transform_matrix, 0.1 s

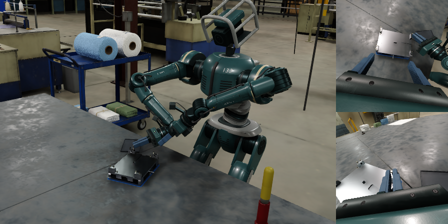R 478 -178 82, 83 -46 -33, -49 -87 0, 6. L 518 60 208, 24 -62 -74, -94 -35 0, 90. Base. Camera 1496 991 816, -68 -65 -34, -70 72 3
right matrix: 0.286 -0.485 0.826 0.478 -0.158 -0.874 -0.459 -0.178 0.945 0.001 -0.327 0.082; gripper: 0.006
left matrix: 0.263 -0.936 0.236 0.518 -0.696 -0.353 -0.625 0.060 0.668 0.000 -0.744 0.208; gripper: 0.090
base: 0.000 0.000 0.000

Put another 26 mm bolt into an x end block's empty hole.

right matrix: 0.287 -0.485 0.826 0.478 -0.158 -0.874 -0.459 -0.178 0.945 0.001 -0.328 0.078; gripper: 0.000
